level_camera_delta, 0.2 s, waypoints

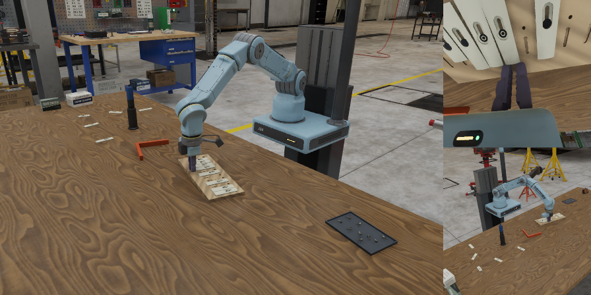R -94 525 1035, 0 100 0, 41 0 -91, 8. Base. Camera 551, 0 40 92, 100 0 0

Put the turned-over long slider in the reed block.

R499501500500500500501 B500500500
